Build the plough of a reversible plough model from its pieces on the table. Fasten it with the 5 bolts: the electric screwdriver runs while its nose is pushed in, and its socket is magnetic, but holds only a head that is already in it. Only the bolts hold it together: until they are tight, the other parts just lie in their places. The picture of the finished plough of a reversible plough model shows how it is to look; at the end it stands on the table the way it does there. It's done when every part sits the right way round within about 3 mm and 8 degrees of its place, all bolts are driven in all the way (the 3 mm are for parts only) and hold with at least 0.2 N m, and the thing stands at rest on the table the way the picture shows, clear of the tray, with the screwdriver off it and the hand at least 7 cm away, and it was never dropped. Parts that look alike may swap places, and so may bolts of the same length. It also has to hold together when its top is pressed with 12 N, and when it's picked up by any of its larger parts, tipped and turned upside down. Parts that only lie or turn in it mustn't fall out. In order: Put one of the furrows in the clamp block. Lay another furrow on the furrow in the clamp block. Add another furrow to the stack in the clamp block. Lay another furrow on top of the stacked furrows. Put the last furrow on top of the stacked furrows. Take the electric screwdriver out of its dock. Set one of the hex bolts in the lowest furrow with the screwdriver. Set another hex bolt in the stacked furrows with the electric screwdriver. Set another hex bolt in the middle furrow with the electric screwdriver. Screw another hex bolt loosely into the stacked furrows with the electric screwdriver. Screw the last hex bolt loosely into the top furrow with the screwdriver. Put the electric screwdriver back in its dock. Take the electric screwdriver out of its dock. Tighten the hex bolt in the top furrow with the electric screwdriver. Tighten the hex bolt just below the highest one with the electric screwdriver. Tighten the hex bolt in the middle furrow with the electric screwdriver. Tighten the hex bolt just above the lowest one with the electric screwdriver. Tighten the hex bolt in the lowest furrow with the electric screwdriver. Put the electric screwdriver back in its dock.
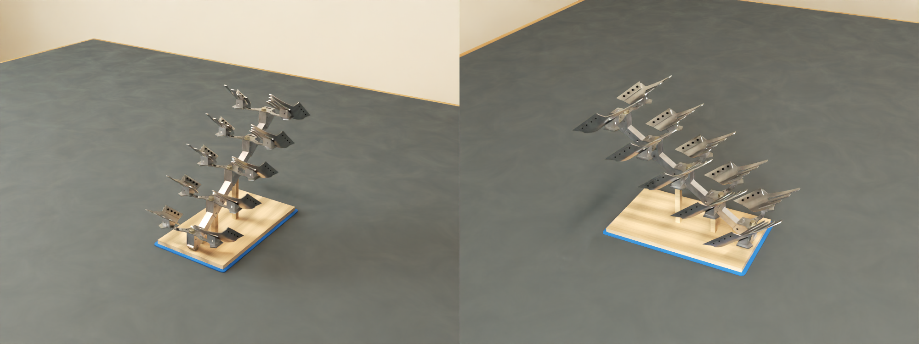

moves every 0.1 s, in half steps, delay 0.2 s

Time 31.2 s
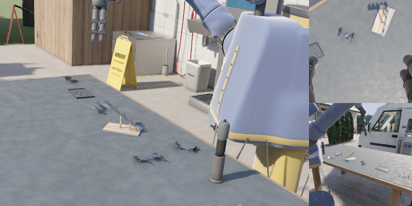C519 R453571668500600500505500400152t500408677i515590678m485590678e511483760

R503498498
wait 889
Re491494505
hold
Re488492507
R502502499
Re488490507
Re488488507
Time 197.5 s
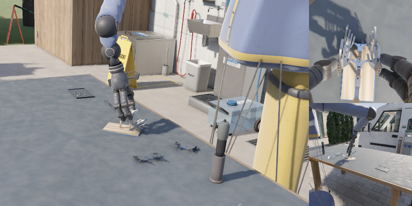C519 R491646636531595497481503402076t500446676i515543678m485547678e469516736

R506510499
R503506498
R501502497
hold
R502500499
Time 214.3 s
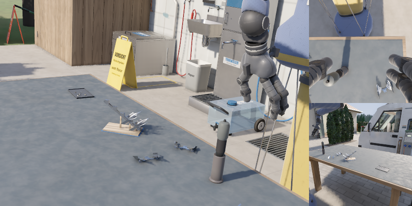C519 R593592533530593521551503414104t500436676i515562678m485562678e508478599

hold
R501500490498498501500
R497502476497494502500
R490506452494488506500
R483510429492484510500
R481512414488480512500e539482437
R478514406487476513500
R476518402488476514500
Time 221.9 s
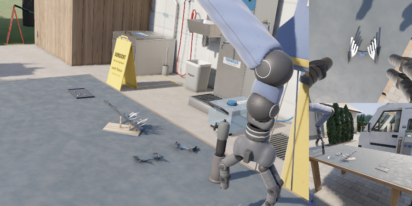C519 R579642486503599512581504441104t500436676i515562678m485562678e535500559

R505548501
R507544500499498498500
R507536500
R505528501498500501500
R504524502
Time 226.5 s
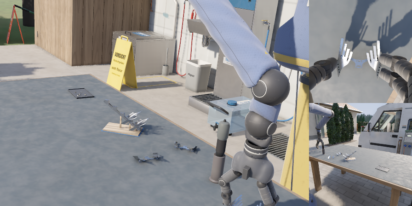C519 R581649486503599511581504442077t500446677i515544678m485547678e535505559

R503396501
R500390500e491432512
R499394503
R493396511502502499500
R484402528502506499500e474440539
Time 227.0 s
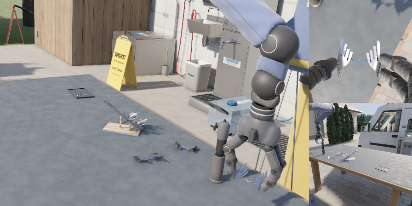C519 R580618487503599510581503441077t500446677i515544678m485547678e531485563

R471414545501510497500
R459436564501514497500
R450460579501518495500e440482586
R444480585501518495500
R441494587500520496500
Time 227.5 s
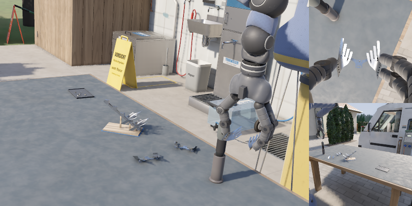C519 R571601501507599509574501433077t500446677i515544678m485547678e519473582

R443498588501520497500e443508600
R443498588502518496500
R445496587501518495500e454506602
R445498587501520495500
R444498585502520496500
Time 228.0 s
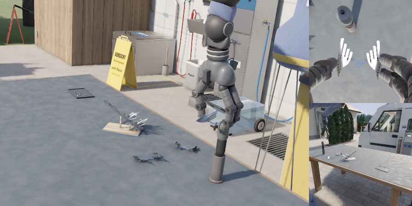C519 R553600527513599507559498420077t500446677i515544678m485547678e504474611

R445500587502518496500e470510609
R445498587501518495500
R446496589501520495500
R442494586502520496500e485506610
R443498588502518496500
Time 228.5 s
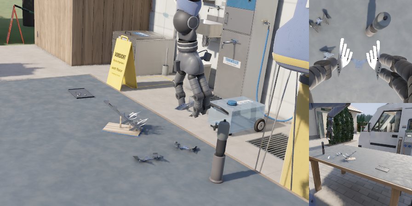C519 R537601552518598504543496410077t500446677i515544678m485547678e496477643

R445498587502518496500
R444500590502518496500e499512606
R443498588504518495500
R443498588504518495500
R445500587504518495500e513514599
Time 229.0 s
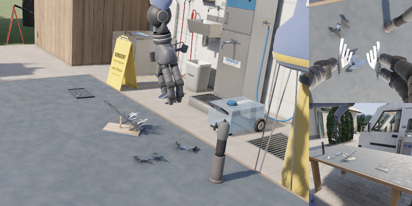C519 R522601574523597502528495404077t500446677i515544678m485547678e495479674

R445496587502518496500
R443496588504518495500e517514590
R442494589504520495500i500484497
R445498587504518495500
R445498587504518495500e521514569
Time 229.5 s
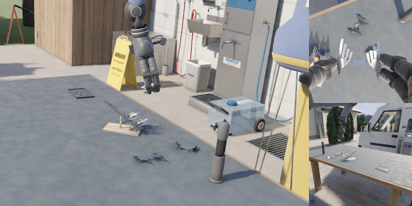C519 R506600599528596499510496401077t500446677i515544678m485547678e500483701

R444496585504518495500
R445498587507518496500
R446500589507518496500
R446502584504518495500
R446518581504516495500
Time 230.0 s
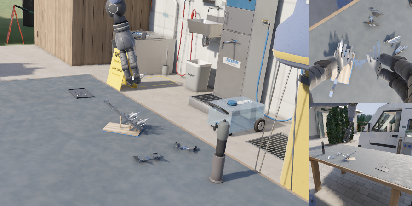C519 R489601626534594497491500400077t500446677i515544678m485547678e507487719

R456542566505512497500
R475572541503508498500e496514489
R491588517503504501500
R501588502
R503578498501500502500
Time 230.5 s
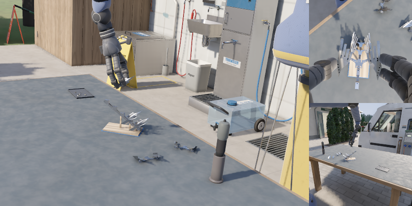C519 R481616638537593496482503402077t500446677i515543678m485546678e508491723

R503566498
R503552498
R503538501e498524492
R504522502
R504506502
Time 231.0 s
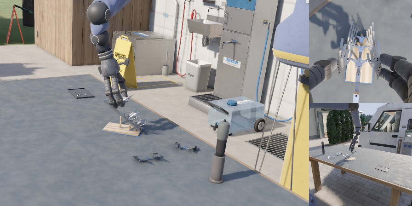C519 R481635638537593497482504402077t500446677i515543678m485546678e505497717

hold
hold
hold
hold
hold
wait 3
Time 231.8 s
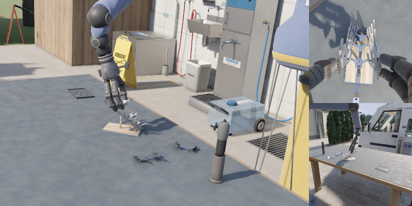C519 R481635638536593496482503402077t500446677i515543678m485546678e506498718

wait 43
Ri500483497
hold
R503500498499500503500
R505508497500500504500
R508514498500500507500
R508518498501500509500
R509518499501502509500
R506516499
R504510500499500503500
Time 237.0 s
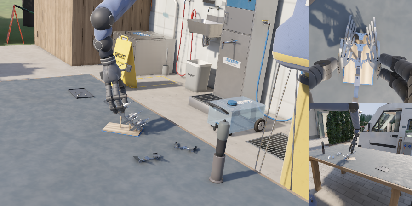C519 R482640637531595497482503402077t500446677i515543678m485546678e506500719

R502504499
R503500501
hold
R504500500
R503500501
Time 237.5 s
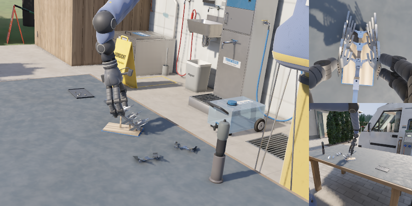C519 R482642637530595496482502402077t500446677i515543678m485546678e506500719

R504500502i500484497
hold
Re499510498
R504500502
R505500504e500512500
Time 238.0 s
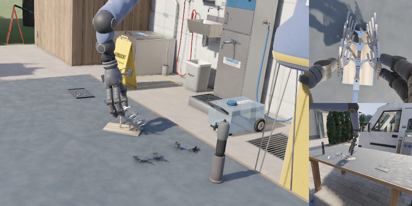C519 R482642637530595496482502402077t500446677i515543678m485546678e506501719

hold
hold
hold
R504500500
hold
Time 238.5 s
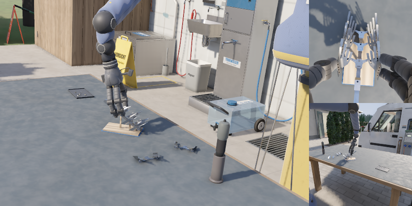C519 R482642638530595496481502402077t500446677i515543678m485546678e507502720

R503500498501500497500
R503500498500500496500
R503500498499500494500
R504500500499500494500
R504502500499500494500
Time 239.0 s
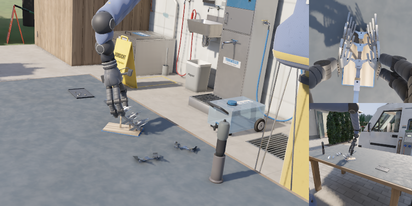C519 R482642638532595496481502402077t500446677i515543678m485546678e506502718

R504502500499500494500
hold
R504502500499500498500
hold
hold
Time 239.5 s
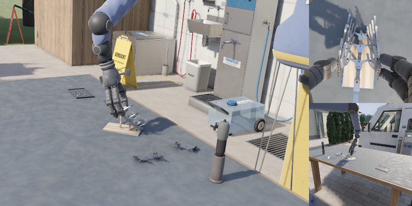C519 R482642638536593496482503402077t500446677i515543678m485546678e505503717

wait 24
R506500499
R504496500501500502500
R504496500500500504500
R503494498500500504500
R503492501500500504500
R503494501501500506500
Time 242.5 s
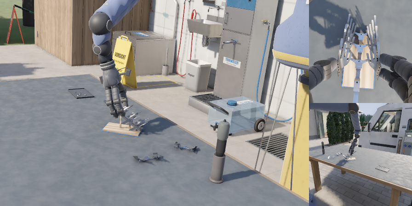C519 R482642637535594496482503402077t500445677i515543678m485546678e506503718

R503494501501500506500
R503496501502498503500
R503498501502498503500
R502500499501500502500
hold
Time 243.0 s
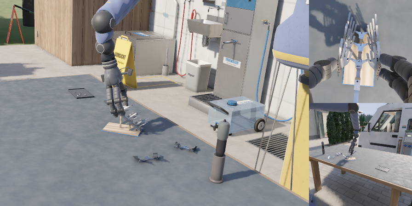C519 R482642638530595498482503402077t500445677i515543678m485546678e506502719

R503500501
hold
hold
R503498498
hold
R503498498
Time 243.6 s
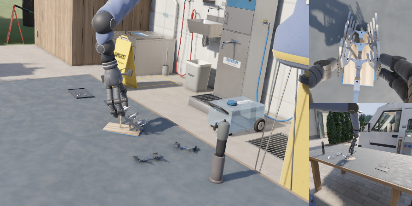C519 R482642638530595498482503402077t500445677i515543678m485546678e506502718

R502498496
hold
R502500496
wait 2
R504500500
R504500500499500498500
R504500500498500497500
R504500500497500495500
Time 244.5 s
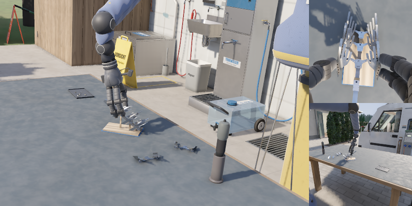C519 R482642637530595498482504402077t500445677i515543678m485546678e506502718

R504500500499500494500
R503500498499500494500
R503502498499500494500
R504502500499500494500
hold
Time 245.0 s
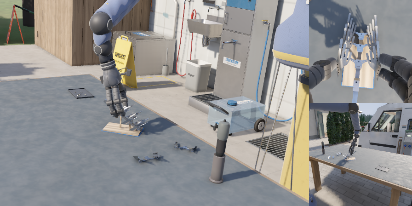C519 R482642637535594497482503402077t500445677i515543678m485546678e505503716

hold
hold
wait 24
R506498499
R504496500499500503500
R504496500501500506500
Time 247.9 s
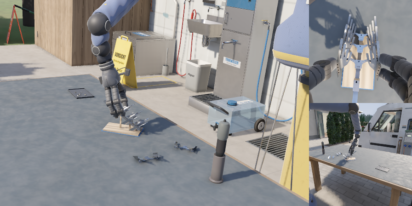C519 R482642637537593497482503402077t500445677i515543678m485546678e505503716

R504494500501502506500
R503494501501500506500
R502494503500500507500
R503496501501500506500
R503500501
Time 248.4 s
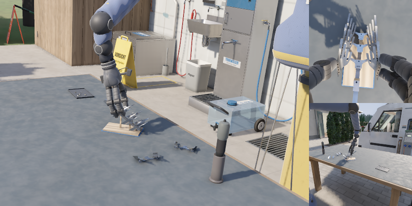C519 R482642637532595498482504402077t500445677i515543678m485546678e506503718

R503500498500500500500
R503500501
R503500501
hold
R503500498
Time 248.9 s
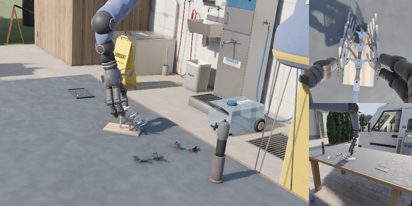C519 R482642637531595498482504402077t500445677i515543678m485546678e506503718

hold
hold
R503500498
R502500496
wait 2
R503500498
R504500500
R504500500499500498500
R504500500498500497500
R506502499499500494500
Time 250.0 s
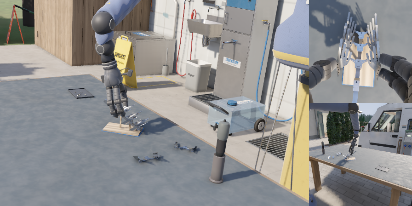C519 R482642637531595498482504402077t500445677i515543677m485546678e506503718

R506502499499500494500
R504502500499500494500
R504500500499500494500
R504502500499500494500
hold
